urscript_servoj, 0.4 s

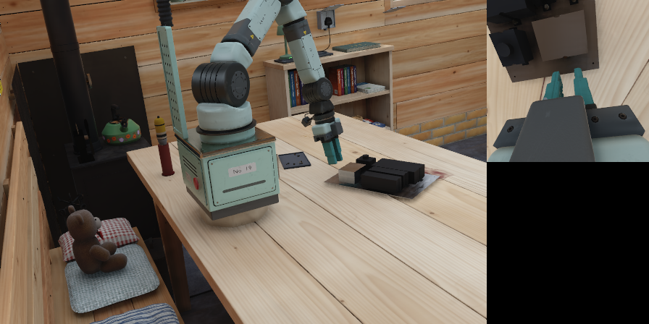R joints -35 49 -18 126 6 6 81, 371 46 65, 10 -20 -97, -90 -44 0, 22. Camera -417 -1296 622, 32 89 -33, 92 -37 -11
servoj([-0.6086, 0.8600, -0.3137, 2.1960, 0.0974, 0.1010, 1.4110])
rq_move(195)

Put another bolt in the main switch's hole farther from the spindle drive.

servoj([-0.6026, 0.7976, -0.2625, 2.3023, 0.1536, -0.0799, 1.4600])
rq_move(173)
